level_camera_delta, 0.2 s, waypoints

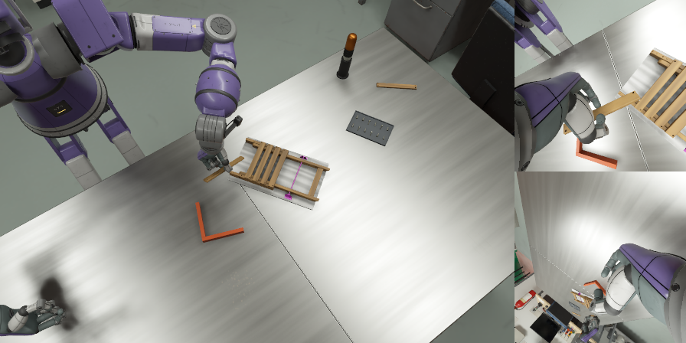R -482 865 97, 89 -4 46, 13 98 -16, 16, tips 18 25 106, 17 68 108, 6 44 74, -10 41 66. L -130 977 499, 36 86 -37, 67 -51 -53, 6, tips 17 -32 107, 18 -61 108, 7 -45 63, -10 -43 56. Base. Camera 1100, -3 89 45, 100 3 0

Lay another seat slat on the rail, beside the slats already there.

R488491483516488516501t500500500i501500500m500500500r500500500 L550540574532468511494t500492496i501509496m500500501r500500501 B500500500
